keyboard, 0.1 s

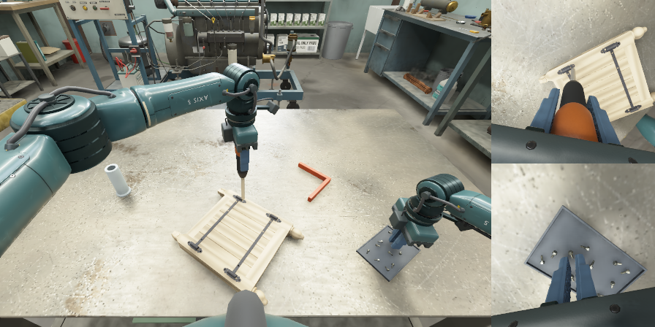R 407 562 321, 0 100 0, -13 0 -99, 8. L -9 382 450, 0 100 1, 26 0 -96, 37. Base. Head 0 41. Camera 587, 0 66 75, 100 0 0

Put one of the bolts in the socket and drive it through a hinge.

R> f1 L> f1 w1 x10
